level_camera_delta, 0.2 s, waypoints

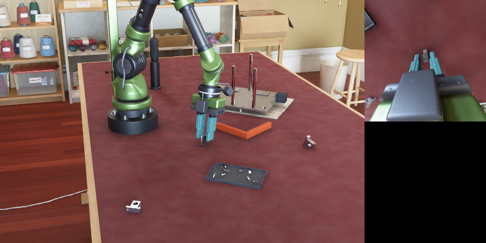R 62 585 1355, -10 98 -14, -81 0 58, 25. Camera 617, 0 37 93, 100 1 0

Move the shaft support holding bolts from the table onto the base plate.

R500500500500500500481
